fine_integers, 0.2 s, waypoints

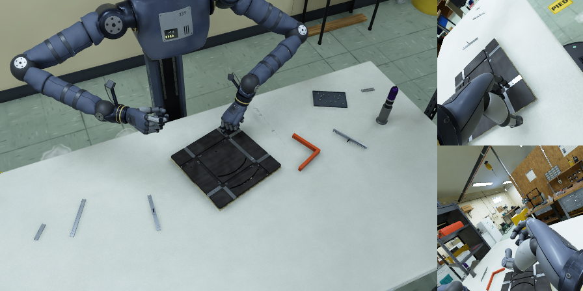R 449 -161 338, 12 98 -14, 95 -7 30, 13, tips 17 27 106, 17 67 108, 7 44 74, -10 40 66, -21 39 60. L 344 133 40, -4 20 -98, -21 96 20, 51, tips 15 -2 124, 15 -92 126, 6 -43 74, -10 -40 66, -21 -39 60. Base. Camera 1427 -424 1369, -58 27 -77, 41 91 0
44929,-16140,33848,-12451,-15050,-14242,1290,1717,2726,10640,1736,6668,10814,657,4363,7427,-971,4047,6576,-2142,3928,5962,34447,13320,3986,3380,-30890,-3121,5107,1523,-176,12435,1484,-9219,12552,637,-4346,7410,-953,-3980,6620,-2144,-3898,5962,0,0,0

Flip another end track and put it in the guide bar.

45359,-16223,33722,-12599,-15058,-14221,1296,1705,2788,10642,1733,6671,10809,655,4365,7438,-977,4018,6533,-2127,3946,5951,34451,13329,3879,3360,-30857,-3235,5262,1529,-167,12433,1517,-9511,12522,639,-4348,7421,-959,-3975,6548,-2134,-3891,5905,0,-1,-1
